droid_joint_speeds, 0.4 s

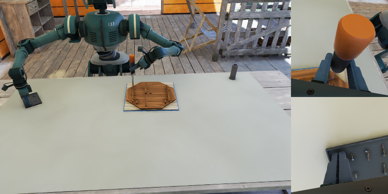R joints 56 66 -64 82 -102 83 -108, 465 -454 16, 0 1 -100, -85 -52 0, 2. L joints 25 61 -21 116 -60 89 -68, 323 190 160, -28 -76 -59, -94 35 0, 29. Torso joints 322. Base. Camera 1610 221 793, -83 3 -55, 5 100 -1

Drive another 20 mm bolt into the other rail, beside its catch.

[0.00, 0.00, 0.00, 0.00, 0.00, 0.00, 0.00, 1.00, 0.00, 0.00, 0.00, -0.01, 0.00, 0.00, -0.01, 1.00, 0.000, 0.000, 0.000, 0.000]
